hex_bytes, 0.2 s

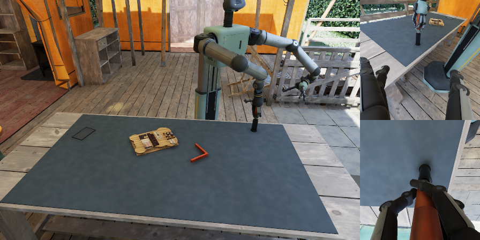R 565 845 1468, 10 99 -8, 6 7 100, 25, tips 0 -13 143, 23 -11 142, 0 30 148, -23 -5 143. L 910 787 1712, -77 42 -47, -52 0 85, 126, tips 0 76 145, 23 -102 130, 0 -74 147, -23 -102 129. Base. Camera 987, 0 52 86, 100 0 0

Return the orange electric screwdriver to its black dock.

7FD80C82B800800800EC9800800800800800800800800800800800800800800800800800800000800800800800800800800800800800800800800800800
